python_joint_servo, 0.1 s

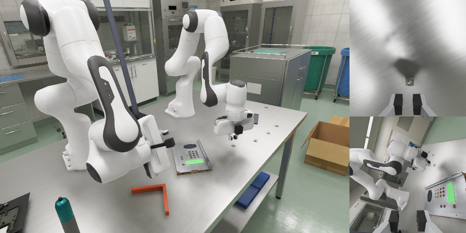R joints 1 14 -8 143 83 92 -92, 472 -207 205, 1 100 -5, 41 -5 -91, 25. L joints 14 24 5 136 -6 21 -6, 530 190 49, -1 0 -100, 50 87 0, 14. Camera 964 -655 585, -64 65 -41, 73 69 -5
right.servo_j([0.016, 0.248, -0.146, 2.504, 1.448, 1.598, -1.609])
right.gripper.move(0.025)
left.servo_j([0.245, 0.421, 0.086, 2.373, -0.100, 0.359, -0.102])
left.gripper.move(0.014)

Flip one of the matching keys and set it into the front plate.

right.servo_j([0.003, 0.284, -0.142, 2.500, 1.459, 1.651, -1.654])
left.servo_j([0.243, 0.420, 0.088, 2.379, -0.099, 0.346, -0.104])
